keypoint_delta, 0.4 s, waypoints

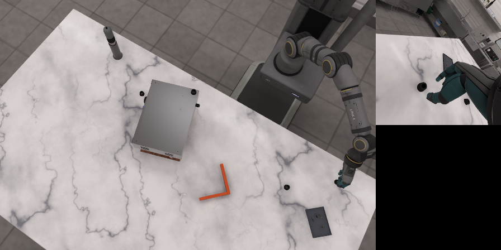R 632 1262 184, 0 100 0, -30 0 -95, 21, tips 12 16 105, 13 63 105, 5 36 62. Base. Camera 2072, 0 95 32, 100 0 0

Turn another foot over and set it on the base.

R512527494499501496501501504t500500500i499500500m500500500 B500500500
